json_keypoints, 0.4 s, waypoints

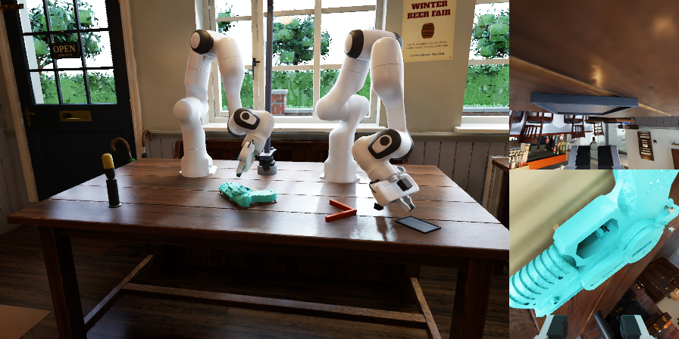R 361 -52 100, 55 -35 -76, 83 22 51, 43. L 534 571 49, 50 58 -65, -76 65 -1, 6. Camera 1712 312 474, -94 -21 -25, -21 98 -2
{"right": {"points": [295.2, -9.8, 190.9, 335.1, -58.8, 84.0, 387.8, -45.2, 116.2]}, "left": {"points": [474.0, 502.2, 126.3, 524.1, 579.8, 48.5, 544.0, 562.8, 48.8]}}

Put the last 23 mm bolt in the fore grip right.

{"right": {"points": [320.2, -39.4, 202.0, 333.7, -80.3, 85.6, 388.3, -94.6, 114.1]}, "left": {"points": [454.4, 437.7, 155.7, 501.8, 498.8, 63.4, 517.5, 486.4, 65.4]}}
